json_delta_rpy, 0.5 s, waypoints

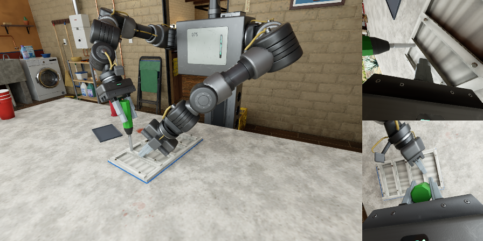R 643 -21 152, 3 45 -89, 100 -6 0, 31. L 648 29 31, 23 -67 -70, -22 66 -71, 0. Base. Camera 1031 457 388, -75 -52 -40, -56 83 -3

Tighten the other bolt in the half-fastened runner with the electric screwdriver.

{"right": {"position": {"x": 0.8, "y": -0.1, "z": -5.2}, "rotation": {"roll": -0.1, "pitch": 0.5, "yaw": 0.0}, "grip": 0.00}, "left": {"position": {"x": 0.2, "y": 0.0, "z": -4.3}, "rotation": {"roll": 0.6, "pitch": 0.3, "yaw": -0.1}}}
